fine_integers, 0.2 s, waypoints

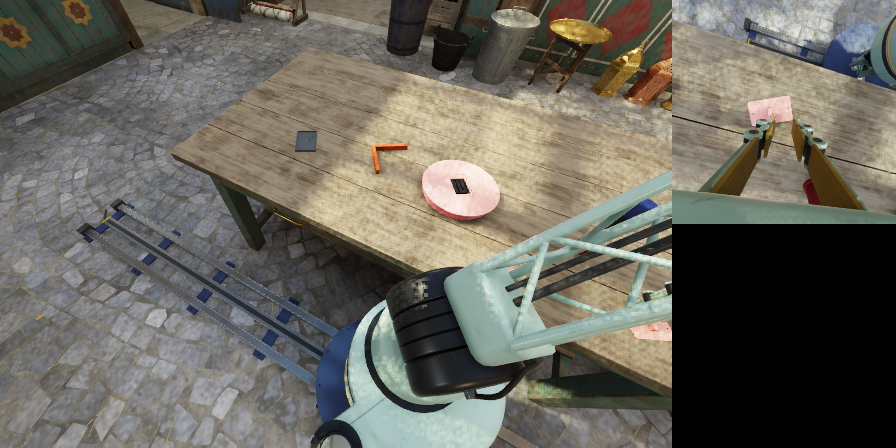R -184 -541 63, 0 4 -100, 78 62 3, 33. Base. Camera 40 174 663, 48 -29 -83, -51 -86 0
-18386,-54104,6285,-13606,-28080,-609,3310,0,0,0

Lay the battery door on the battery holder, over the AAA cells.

-21113,-54567,5285,-12801,-28614,-169,3310,7,14,0
